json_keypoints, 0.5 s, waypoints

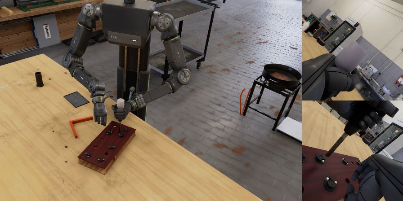R 508 17 849, 22 13 -97, 84 49 26, 3, tips 14 28 91, 15 51 92, 5 37 62, -8 34 56, -18 32 50. L 538 60 977, 50 -86 7, -86 -50 -12, 0, tips 29 -55 86, 17 -31 59, 5 -29 59, -7 -26 55, -18 -25 53. Base. Camera 1541 431 1787, -81 -14 -57, -22 97 8
{"right": {"points": [480.9, 2.0, 965.2, 498.1, 11.5, 846.3, 517.0, 22.5, 852.1], "thumb": [14.2, 28.4, 90.7], "index": [15.0, 50.5, 91.8], "middle": [5.4, 36.6, 62.0], "ring": [-8.4, 33.6, 55.6], "little": [-17.7, 32.5, 49.7]}, "left": {"points": [477.7, 163.3, 968.8, 529.1, 54.7, 975.7, 546.2, 64.8, 978.1], "thumb": [29.1, -54.8, 85.9], "index": [16.6, -30.6, 58.5], "middle": [4.7, -29.2, 58.6], "ring": [-7.5, -25.6, 55.4], "little": [-18.0, -24.7, 53.1]}, "base": [0.0, 0.0, 0.000]}

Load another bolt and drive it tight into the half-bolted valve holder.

{"right": {"points": [479.6, -0.1, 964.2, 497.8, 10.2, 845.5, 516.7, 21.4, 851.5], "thumb": [14.0, 27.9, 90.5], "index": [14.7, 50.3, 91.7], "middle": [5.3, 36.7, 61.7], "ring": [-8.4, 33.6, 55.8], "little": [-17.4, 32.5, 49.4]}, "left": {"points": [476.6, 164.0, 971.1, 528.0, 55.3, 977.7, 545.1, 65.4, 980.1], "thumb": [27.7, -59.9, 82.3], "index": [18.1, -39.5, 46.5], "middle": [4.2, -37.0, 48.4], "ring": [-8.5, -34.6, 43.3], "little": [-17.8, -32.8, 38.1]}, "base": [0.1, -0.1, 0.000]}
